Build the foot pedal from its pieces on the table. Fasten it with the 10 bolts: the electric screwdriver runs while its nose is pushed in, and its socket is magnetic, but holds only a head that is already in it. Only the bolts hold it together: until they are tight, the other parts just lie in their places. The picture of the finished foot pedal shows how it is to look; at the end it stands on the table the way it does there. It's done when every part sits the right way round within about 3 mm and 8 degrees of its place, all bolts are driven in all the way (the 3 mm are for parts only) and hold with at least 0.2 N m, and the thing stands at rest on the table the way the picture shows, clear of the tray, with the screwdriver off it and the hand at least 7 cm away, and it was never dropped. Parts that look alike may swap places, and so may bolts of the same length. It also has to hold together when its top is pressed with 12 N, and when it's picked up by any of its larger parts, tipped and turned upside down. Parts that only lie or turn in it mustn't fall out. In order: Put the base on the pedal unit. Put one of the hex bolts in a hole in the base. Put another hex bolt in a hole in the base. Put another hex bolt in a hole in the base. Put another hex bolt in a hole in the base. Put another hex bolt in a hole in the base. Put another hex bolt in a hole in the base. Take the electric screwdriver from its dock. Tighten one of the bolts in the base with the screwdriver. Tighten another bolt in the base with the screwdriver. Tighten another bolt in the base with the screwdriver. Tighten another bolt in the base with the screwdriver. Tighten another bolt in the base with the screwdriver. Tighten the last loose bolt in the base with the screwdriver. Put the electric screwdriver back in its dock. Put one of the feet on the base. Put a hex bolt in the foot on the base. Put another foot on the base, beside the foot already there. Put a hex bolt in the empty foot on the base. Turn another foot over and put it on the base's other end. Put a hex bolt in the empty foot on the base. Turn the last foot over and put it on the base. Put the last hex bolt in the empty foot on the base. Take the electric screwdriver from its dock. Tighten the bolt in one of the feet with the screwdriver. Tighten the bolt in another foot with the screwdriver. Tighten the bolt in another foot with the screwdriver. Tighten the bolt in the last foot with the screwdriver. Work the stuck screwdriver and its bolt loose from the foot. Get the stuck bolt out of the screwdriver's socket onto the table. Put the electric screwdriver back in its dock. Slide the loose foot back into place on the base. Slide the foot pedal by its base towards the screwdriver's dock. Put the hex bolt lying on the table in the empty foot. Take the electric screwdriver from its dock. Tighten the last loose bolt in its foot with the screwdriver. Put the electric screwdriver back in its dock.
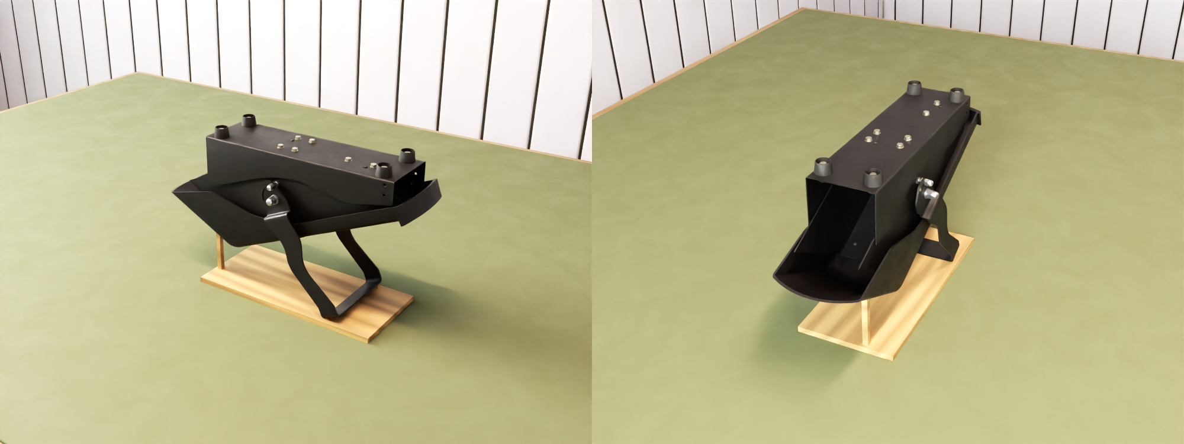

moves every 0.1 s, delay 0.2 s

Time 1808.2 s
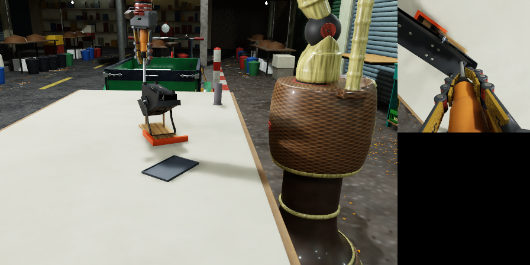C518 R449533573499600507411495546025e546419570

hold
hold
hold
hold
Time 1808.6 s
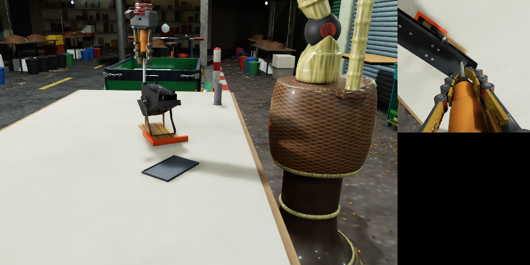C518 R449533573497600505411495546025e546419570

hold
hold
hold
hold
